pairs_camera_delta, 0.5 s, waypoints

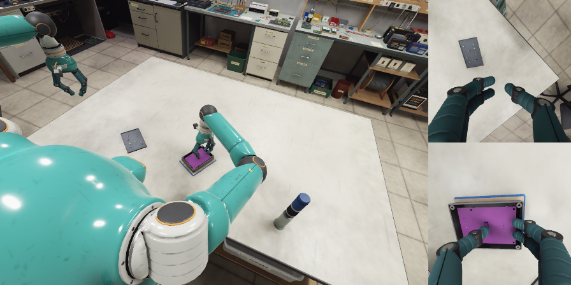R -57 50 925, -15 70 70, 73 -40 55, 39, tips 0 -26 145, 12 29 147, -12 30 146. L -550 -204 764, -8 66 74, -95 17 -26, 16, tips 0 17 145, 12 -16 147, -12 -16 147. Base. Camera 1530, 8 -66 -74

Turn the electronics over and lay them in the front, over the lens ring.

R: position x=+0 y=+1 z=+1 rotation rx=-0.6 ry=-0.2 rz=+0.1 grip=+5 thumb thumb_x=+0 thumb_y=-5 thumb_z=+0 index index_x=+0 index_y=+2 index_z=+0 middle middle_x=+0 middle_y=+1 middle_z=+0 | L: position x=+0 y=+0 z=+0 grip=+1 thumb thumb_x=+0 thumb_y=+0 thumb_z=+0 index index_x=+0 index_y=+0 index_z=+0 middle middle_x=+0 middle_y=+0 middle_z=+0 | base forward=+0 left=+0 turn_left=+0.0
